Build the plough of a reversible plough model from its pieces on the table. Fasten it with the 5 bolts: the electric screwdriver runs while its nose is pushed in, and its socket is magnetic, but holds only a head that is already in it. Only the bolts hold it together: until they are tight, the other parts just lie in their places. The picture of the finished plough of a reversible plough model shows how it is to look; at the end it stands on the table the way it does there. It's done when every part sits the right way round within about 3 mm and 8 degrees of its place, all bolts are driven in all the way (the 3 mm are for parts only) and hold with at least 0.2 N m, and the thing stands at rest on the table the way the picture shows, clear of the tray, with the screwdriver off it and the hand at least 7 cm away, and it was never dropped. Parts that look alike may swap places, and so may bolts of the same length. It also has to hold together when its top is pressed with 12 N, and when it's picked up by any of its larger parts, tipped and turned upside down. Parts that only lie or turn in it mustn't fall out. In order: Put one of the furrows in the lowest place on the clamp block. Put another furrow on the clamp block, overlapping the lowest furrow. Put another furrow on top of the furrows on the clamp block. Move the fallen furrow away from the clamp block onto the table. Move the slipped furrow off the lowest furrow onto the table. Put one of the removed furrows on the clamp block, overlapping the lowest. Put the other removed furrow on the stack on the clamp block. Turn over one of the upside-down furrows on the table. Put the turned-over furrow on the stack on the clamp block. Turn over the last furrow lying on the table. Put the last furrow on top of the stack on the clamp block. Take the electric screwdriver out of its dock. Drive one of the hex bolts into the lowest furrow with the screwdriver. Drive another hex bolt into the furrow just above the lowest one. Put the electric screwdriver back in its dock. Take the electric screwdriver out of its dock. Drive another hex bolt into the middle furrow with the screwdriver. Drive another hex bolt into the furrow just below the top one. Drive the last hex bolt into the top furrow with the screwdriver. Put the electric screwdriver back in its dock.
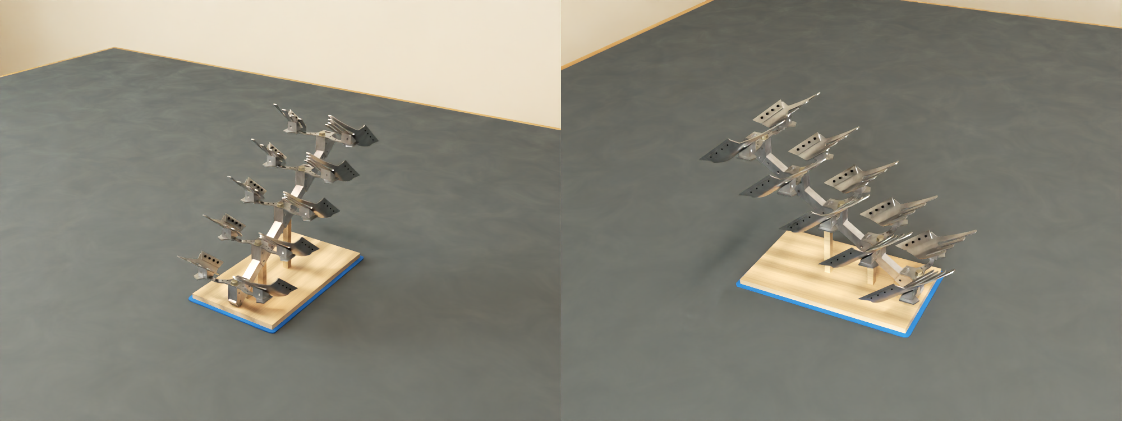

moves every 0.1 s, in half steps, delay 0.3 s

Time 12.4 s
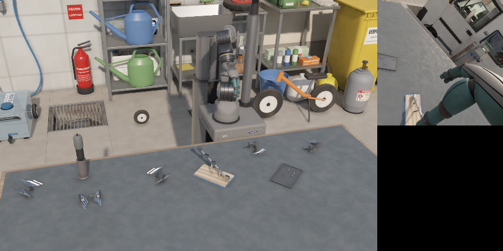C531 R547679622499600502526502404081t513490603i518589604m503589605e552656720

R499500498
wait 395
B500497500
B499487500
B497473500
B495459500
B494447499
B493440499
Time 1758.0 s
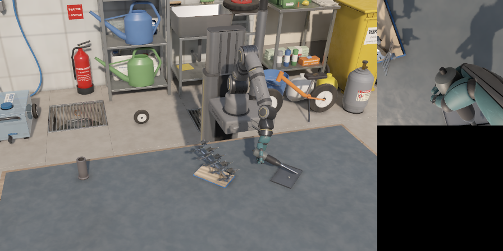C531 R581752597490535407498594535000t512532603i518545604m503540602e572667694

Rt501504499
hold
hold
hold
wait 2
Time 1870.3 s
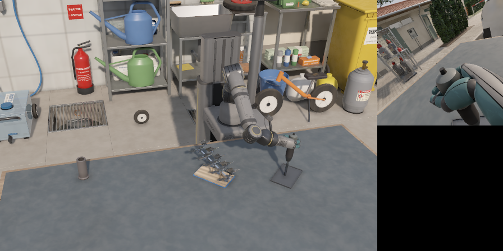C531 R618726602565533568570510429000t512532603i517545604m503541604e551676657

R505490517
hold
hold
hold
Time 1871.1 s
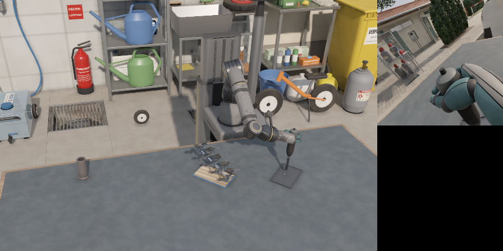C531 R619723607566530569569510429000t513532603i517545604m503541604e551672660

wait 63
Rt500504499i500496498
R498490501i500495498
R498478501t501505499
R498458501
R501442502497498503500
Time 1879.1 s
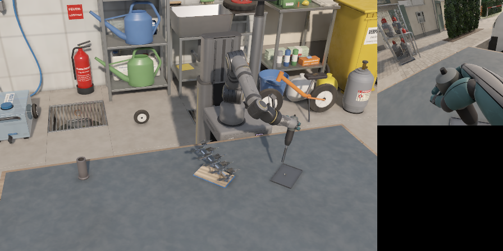C531 R616714612547560565578506438000t513532603i518543603m503541604e555664670

R470536512466472526500
R468538511466470526500
R468540511467468524500
R465538510467468524500
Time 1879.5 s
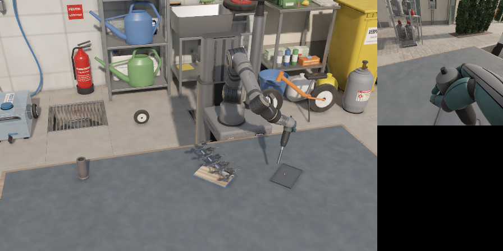C531 R611719614529577557585507448000t513532603i518543603m503541604e556662674

R465538508467466524500
R464538506468466526500
R464538504470464525500
R461538501470464525500
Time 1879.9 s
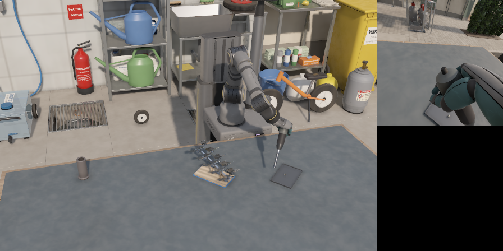C531 R605727616509589545591510461000t513532603i518543603m503541604e557661676

R461538501471464523500t499505499i499497499
R459538501471464523500
R461536501473462522500
R460532499473460524500i500496499
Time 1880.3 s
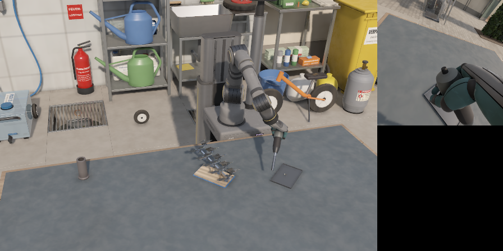C531 R599733616490595529596517477000t513532603i518543603m503541604e558661678

R462530498473460524500
R462528498475460523500
R462526498477460521500
R462524496477460521500
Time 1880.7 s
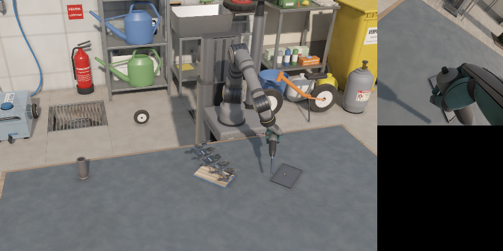C531 R592740615474596511596527493000t513532603i517544604m503541604e558660680

R463522494479460520500
R465520493479462520500
R467516493479460520500
R469514492481460522500
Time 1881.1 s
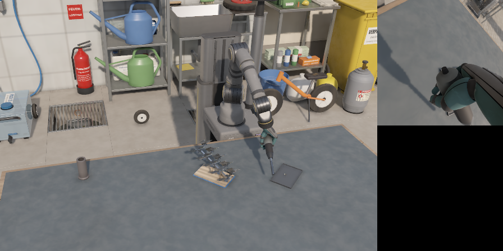C531 R585744614462592492592538510000t513532603i518545604m503541604e559659681

R471510492481460522500
R473506491483460521500
R472504489483460521500
R473500491485458521500
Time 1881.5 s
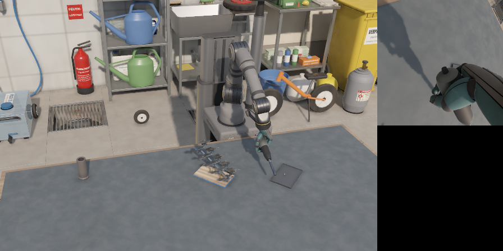C531 R579748612456586473583550524000t513532603i518545604m503541604e559659683

R474498489485458521500
R476496488485458521500
R478492487485458521500
R480492489487458522500
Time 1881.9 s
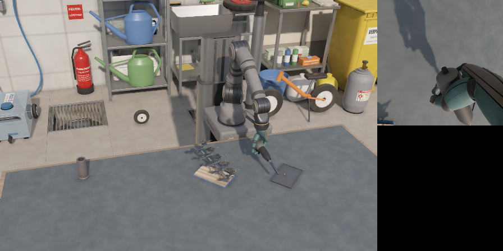C531 R575749610454577456569562536000t512532603i518545604m503541604e560658685

R480488489487458522500t501505498
R482486488487458522500
R482482488487458522500
R484480488489458522500
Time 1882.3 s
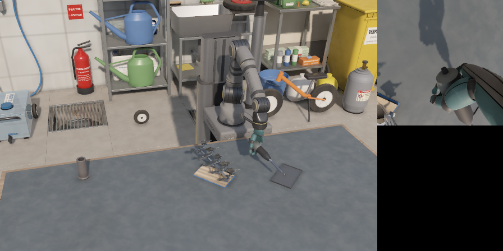C531 R571748607458568440552572545000t512532603i518545604m503541604e560657687

R487484489491460521500
R489490491493462519500t500503500
R492508492494468516500
R492526494495474512500
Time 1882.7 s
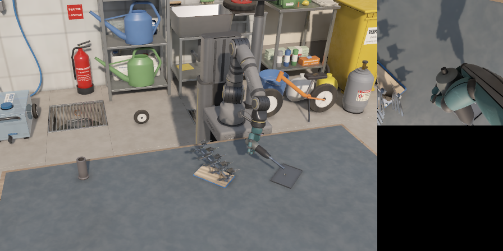C531 R569745605466559427531581550000t513533603i518545604m503541604e561657690

R495544495496484507500t501505499
R498552499
R500548500
R502538501
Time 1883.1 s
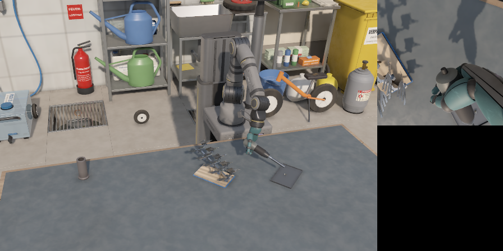C531 R567745603475553419513585551000t512532603i518545604m503541604e561657691

R500522500
R500510500
hold
hold
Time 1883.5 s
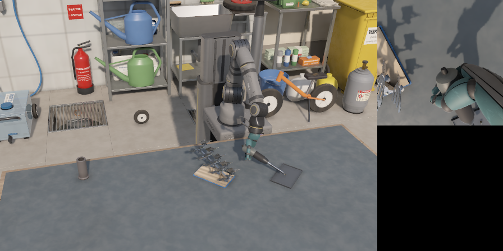C531 R567753603477552417510586551000t512532603i518545604m503541604e560658687

Rt502505499
hold
Rt502505498
hold
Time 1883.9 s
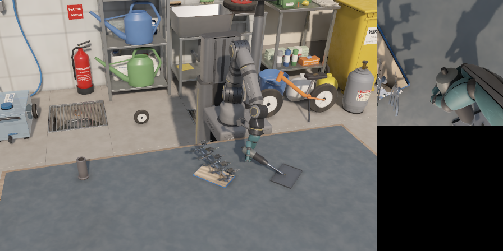C531 R567754603477551417510586551000t512532603i518545604m503541604e560658686

hold
hold
Rt500503500
R500498500501500498500
hold
Rt501505499
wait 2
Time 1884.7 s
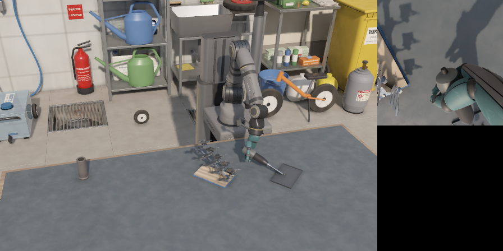C531 R567754603477552418510586551000t513532603i518545604m503541604e560658686

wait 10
Rt502505499
hold
hold
hold
hold
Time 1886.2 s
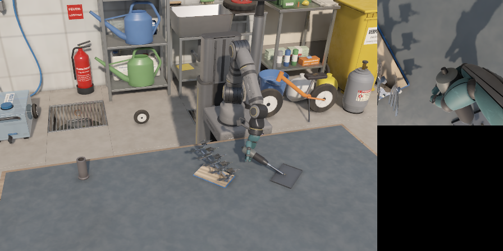C531 R567754603477552418510585551000t513532603i518545604m503541604e560658686

hold
Rt500505499
hold
hold
Rt501505498
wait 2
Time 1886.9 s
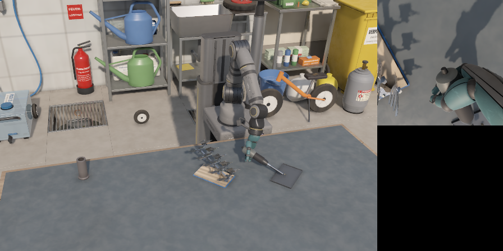C531 R567754603477552418510585551000t512532603i518545604m503541604e560658686

Rt501504499
hold
Rm501499499
hold
hold
hold
hold
hold
hold
Rm499500500
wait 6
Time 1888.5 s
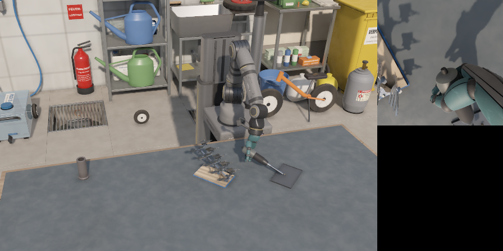C531 R567754603477552418510585551000t513533603i518545604m503540603e560658686

hold
hold
hold
hold
hold
hold
hold
Rt500503499
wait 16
Rt501503499
hold
hold
Rt501503500
hold
hold
Rt501504499
hold
hold
hold
hold
hold
hold
hold
hold
hold
hold
hold
hold
Ri500495498
hold
hold
hold
Rt502504499
hold
hold
Rt501504499
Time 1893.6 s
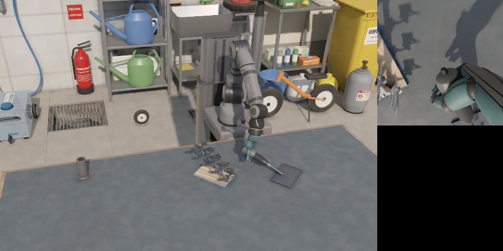C531 R567754603477552418510585551000t513532603i518543603m503540603e560658686

hold
hold
hold
hold
Ri499497499
hold
hold
hold
Rt500504499i500496499
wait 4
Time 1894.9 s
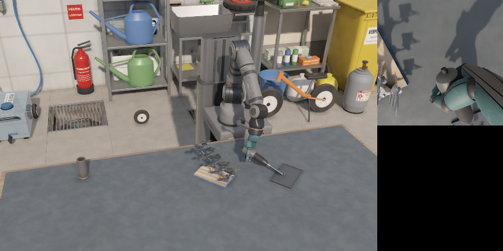C531 R567754603477552418510585551000t513532603i518544604m503540603e560658686

hold
R501500502
R502502508
R505504517498500499500
R509506526
R512508534496502499500m501499500
R512510536495502497500
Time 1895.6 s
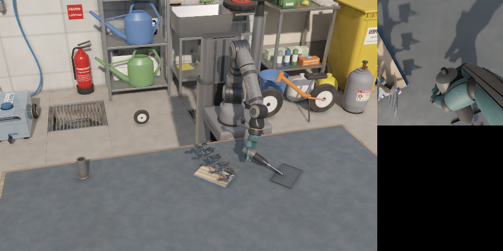C531 R567755604477552418510585551000t513532603i518545604m503540603e560658686

R511514532
R509516525t501504499
R506518515
R504516505
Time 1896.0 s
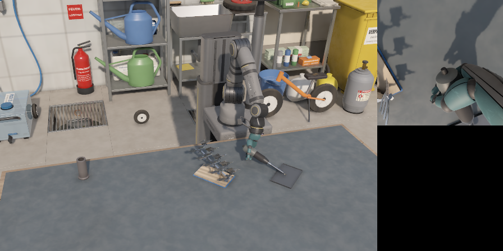C531 R569756609477550417511587549000t513532603i518545604m504540603e561657689

hold
hold
Rt501504499m500499499
R498500501
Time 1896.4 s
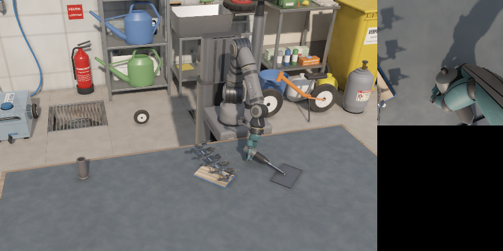C531 R570759611477550416511587548000t513532603i518545604m504540603e561657690

hold
hold
Rm500501500
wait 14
R499500498
hold
R501500496
R501500496
R501500496
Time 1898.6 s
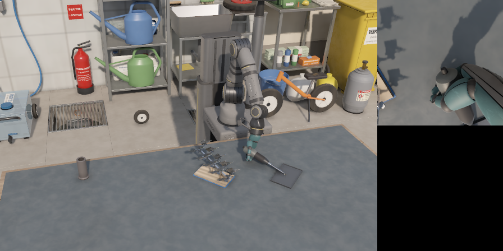C531 R570759611477550416511587548000t513532603i518545604m504541603e561657689

R499500496500500500500
hold
hold
hold
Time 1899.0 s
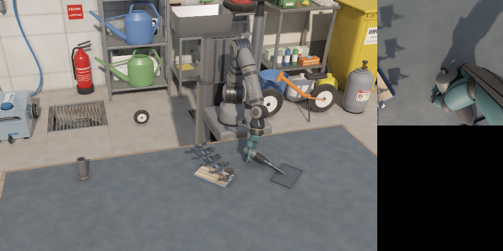C531 R570759611477550416512587548000t513532603i518545604m504541603e561657688

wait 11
R499498498
hold
R499498496
hold
Ri499495498
hold
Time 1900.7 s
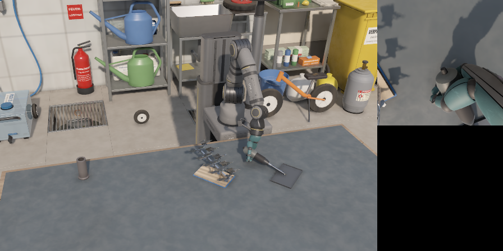C531 R570759610477549416511587548000t513532603i518545604m504541603e561657688

hold
Rm500500501
hold
Rt500504499
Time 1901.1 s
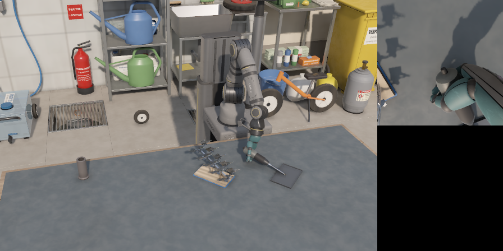C531 R570759610477549416511587548000t513532603i517544603m504541604e561657688

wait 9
R502500501
R504500499
R508500498
R509500495
R510498493
R512498492
R512498490
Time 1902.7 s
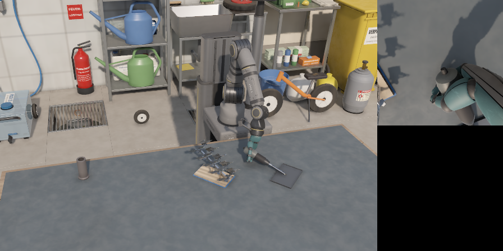C531 R571759610477549416511587548000t513533603i517544603m504541604e561657688

R512498492
R512498490
R512498490
R512500490
